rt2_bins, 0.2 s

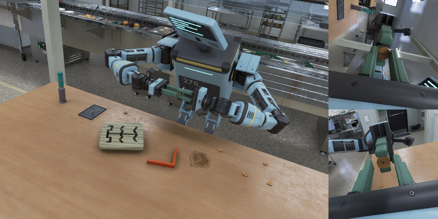R 475 -9 299, 0 100 0, 100 0 0, 38. L 475 11 299, 0 -100 0, 0 0 100, 23. Base. Camera 1534 363 838, -81 -32 -50, -42 90 11

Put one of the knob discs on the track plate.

0 128 128 128 128 128 128 221 128 128 128 128 128 128 225 128 128 128
